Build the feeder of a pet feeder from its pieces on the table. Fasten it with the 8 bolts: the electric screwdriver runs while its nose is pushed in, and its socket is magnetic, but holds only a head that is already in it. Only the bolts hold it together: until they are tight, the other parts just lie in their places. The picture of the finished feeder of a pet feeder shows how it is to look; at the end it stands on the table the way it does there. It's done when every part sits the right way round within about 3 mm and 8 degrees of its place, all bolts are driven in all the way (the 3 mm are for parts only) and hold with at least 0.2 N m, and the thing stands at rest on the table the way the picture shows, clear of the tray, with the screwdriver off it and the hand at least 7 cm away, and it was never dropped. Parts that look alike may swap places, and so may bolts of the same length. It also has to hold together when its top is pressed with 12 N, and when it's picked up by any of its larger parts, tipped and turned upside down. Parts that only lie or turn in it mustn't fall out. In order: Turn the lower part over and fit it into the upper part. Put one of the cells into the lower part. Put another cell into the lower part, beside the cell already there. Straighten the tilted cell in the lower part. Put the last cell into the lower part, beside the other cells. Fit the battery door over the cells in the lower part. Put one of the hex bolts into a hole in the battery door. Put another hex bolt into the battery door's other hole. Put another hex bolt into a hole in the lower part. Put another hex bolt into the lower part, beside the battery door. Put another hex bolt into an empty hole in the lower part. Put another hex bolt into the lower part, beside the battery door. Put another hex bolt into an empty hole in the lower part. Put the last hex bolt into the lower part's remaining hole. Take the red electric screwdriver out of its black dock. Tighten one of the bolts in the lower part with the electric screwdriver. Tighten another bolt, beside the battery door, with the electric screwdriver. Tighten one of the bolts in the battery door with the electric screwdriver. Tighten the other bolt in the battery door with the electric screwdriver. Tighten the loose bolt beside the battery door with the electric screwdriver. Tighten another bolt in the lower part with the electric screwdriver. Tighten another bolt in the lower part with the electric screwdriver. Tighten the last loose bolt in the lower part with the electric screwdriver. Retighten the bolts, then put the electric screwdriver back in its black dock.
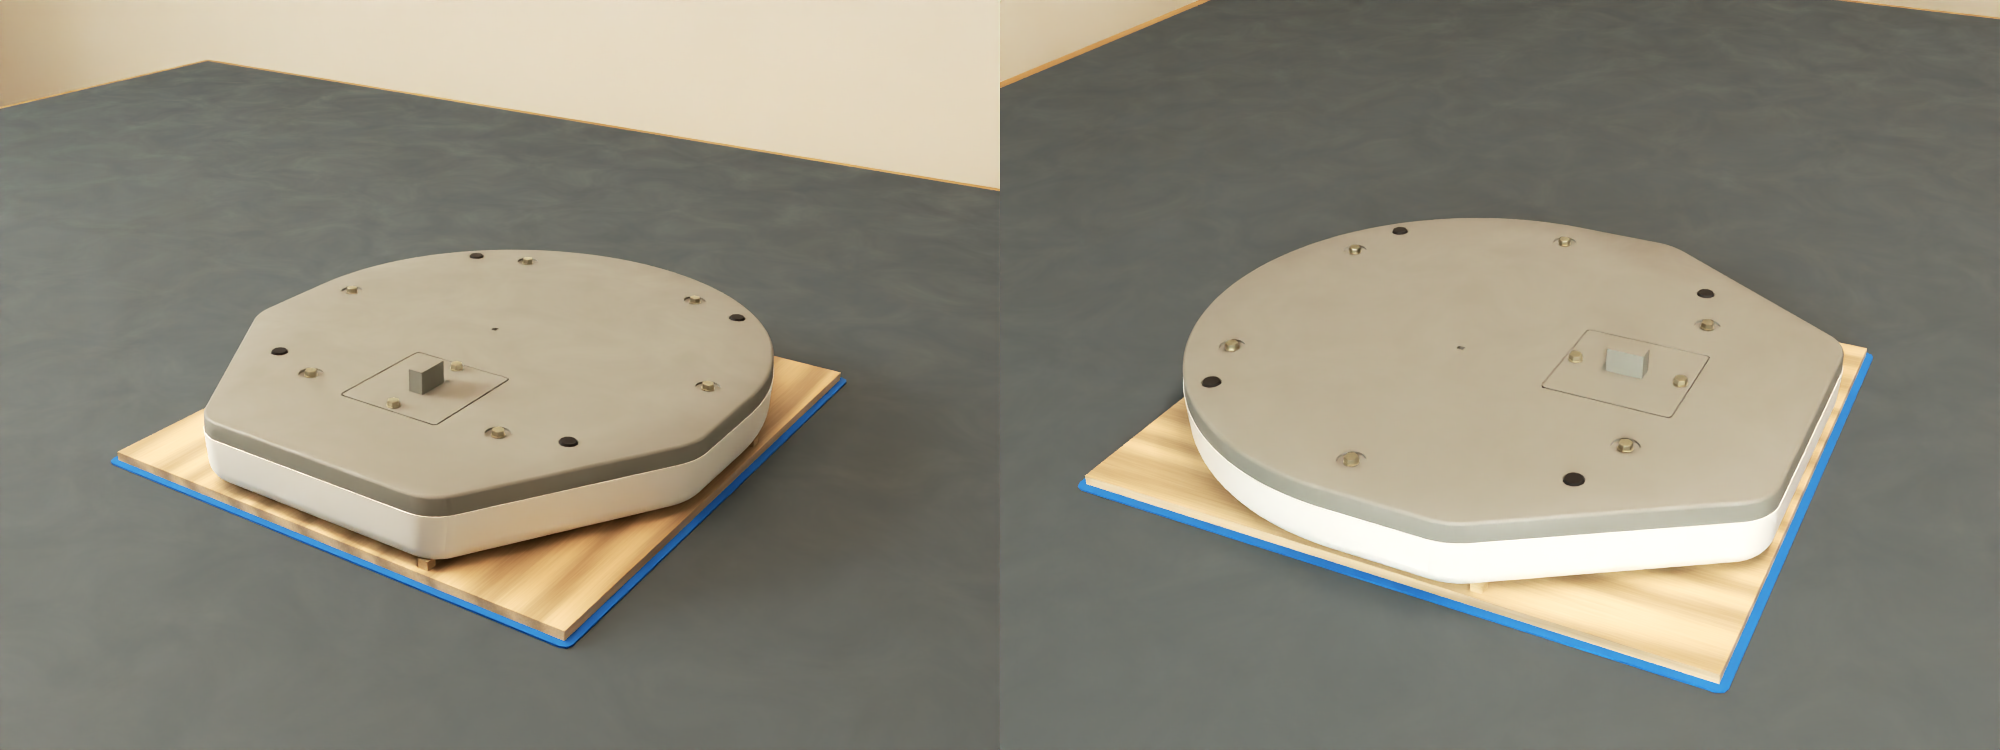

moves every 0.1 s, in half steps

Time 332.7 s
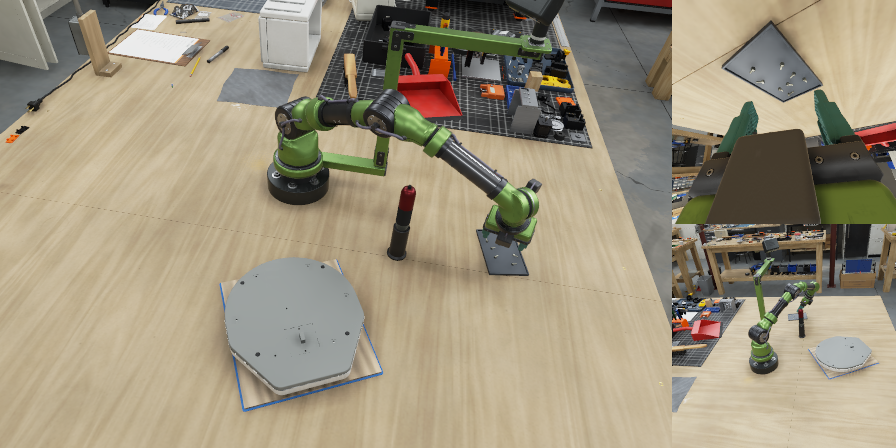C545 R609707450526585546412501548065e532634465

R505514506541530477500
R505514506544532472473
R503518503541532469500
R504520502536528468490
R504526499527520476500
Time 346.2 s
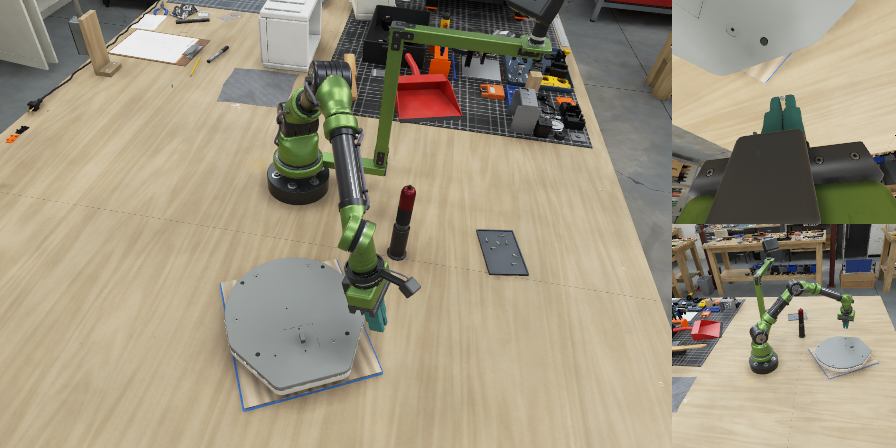C545 R527701384523597489543500590006e503616462

R392512472512534524500
R391512478512534521500
R395514483512532518500
R405514485512530518500
R426512488511524514500
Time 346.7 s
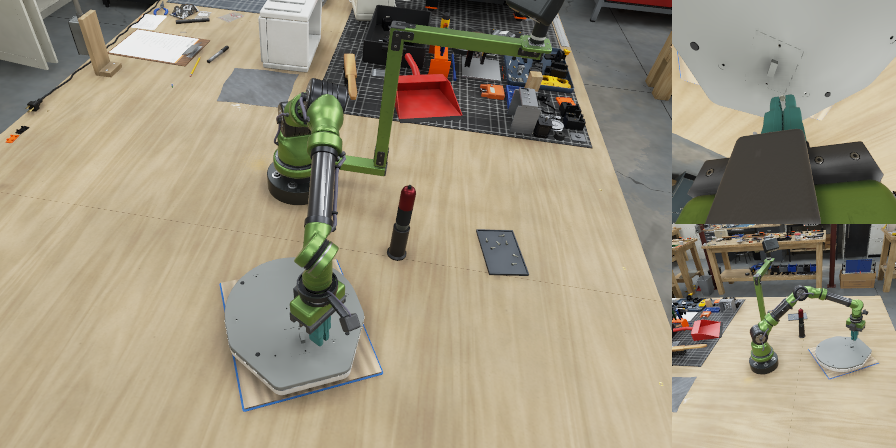C545 R499705379503600497568500574006e501623455

R452508492506514508500
R476504496504508505500
hold
R498502501
R500500500
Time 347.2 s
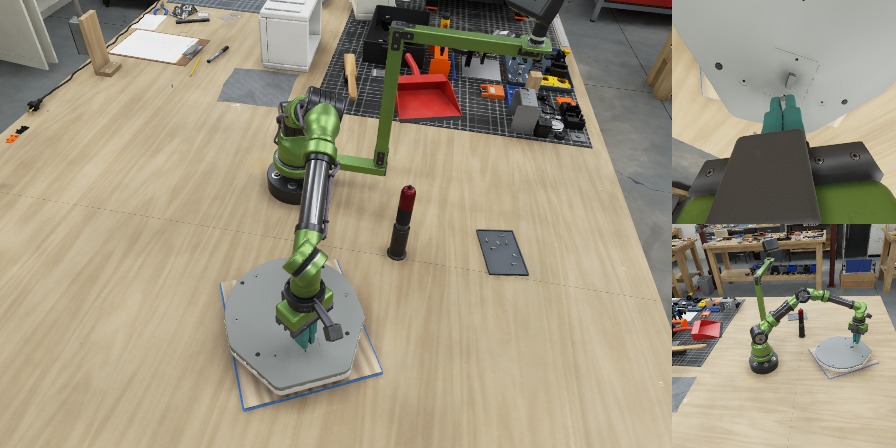C545 R495706378500600500572500570006e500626453

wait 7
R502502499
R503506497
R505512493
R508516491
R509520492
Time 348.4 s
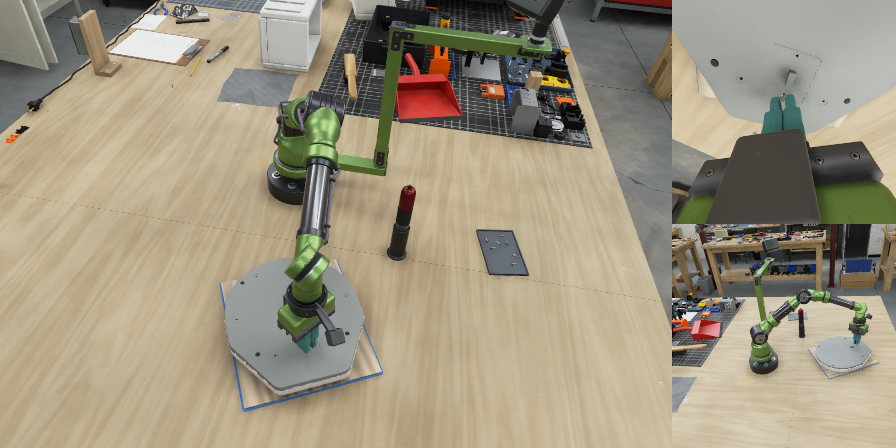C545 R496708377500600500572500570006e500628451

R508518494
R503512497
R500508500
R500504500
R500502500
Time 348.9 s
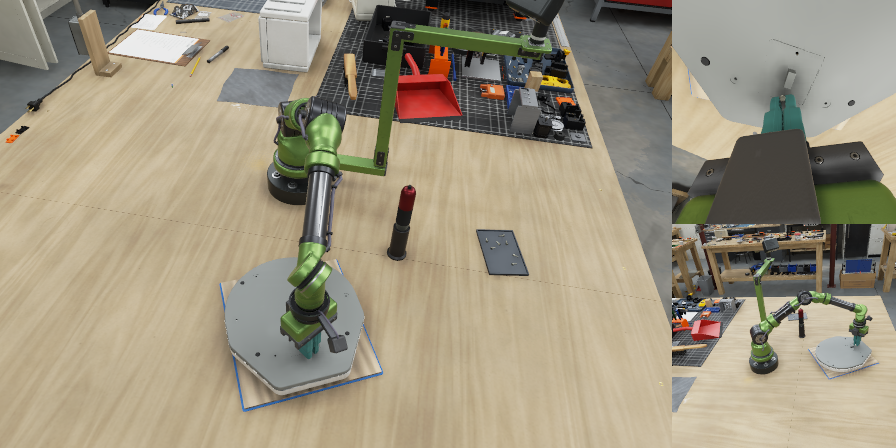C545 R497711376500600500572500570006e500630450

R498502501
R498502501503500503500
R498500501505500506500
R500502500506500508500
R500504500506500508500
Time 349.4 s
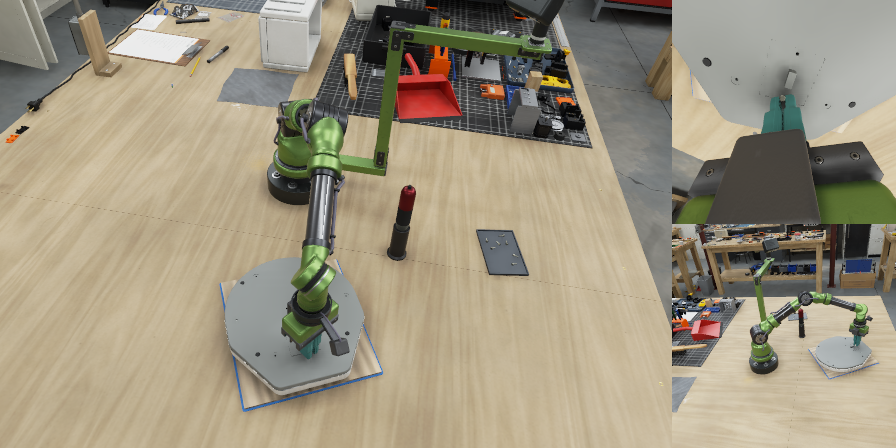C545 R496711376496600503572500570006e501632449

R500504500508500506500
R500502500508500506500
R500502500505500506500
R502502499505500506500
R502502499505500503500
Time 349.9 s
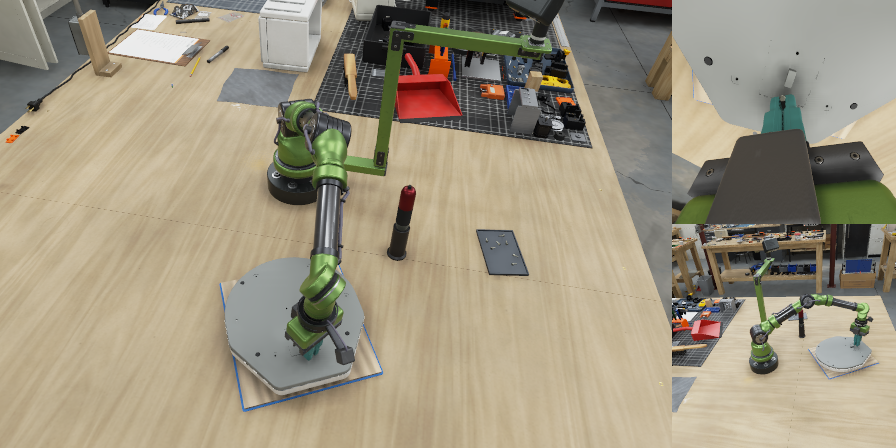C545 R497712376490599509571500570006e503637447

R500500500503500503500
R500500500501500502500
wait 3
R500500500500500500514
R500500500500500500506
hold
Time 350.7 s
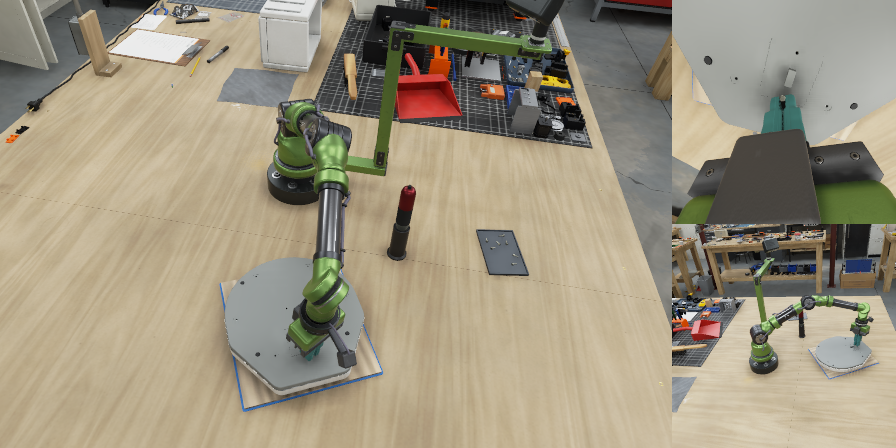C545 R497712376489599511571500570006e503638446

hold
hold
hold
hold
hold
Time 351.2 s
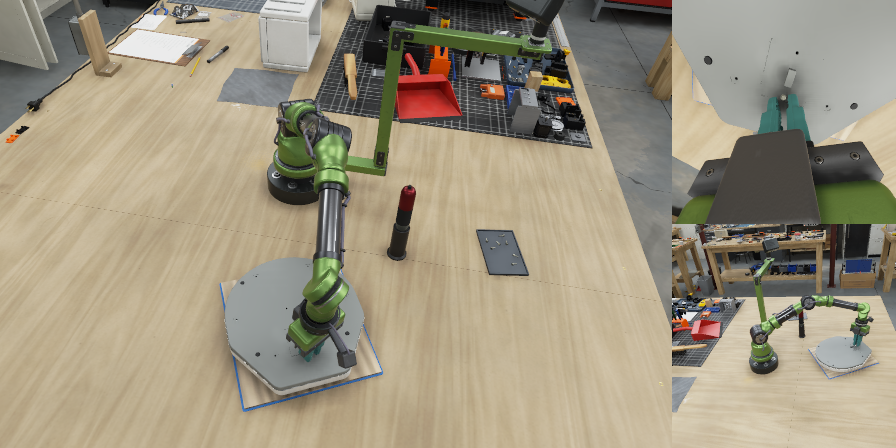C545 R497712376489599511571500570012e503638446

hold
hold
hold
hold
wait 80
R500496500
